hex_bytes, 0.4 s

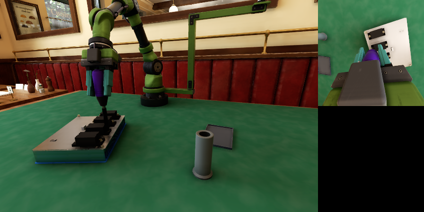R -181 99 456, -5 93 -37, -99 0 13, 41. Camera 283, -1 31 95, 100 4 0

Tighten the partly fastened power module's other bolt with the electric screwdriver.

8017F77DE800800800FC9
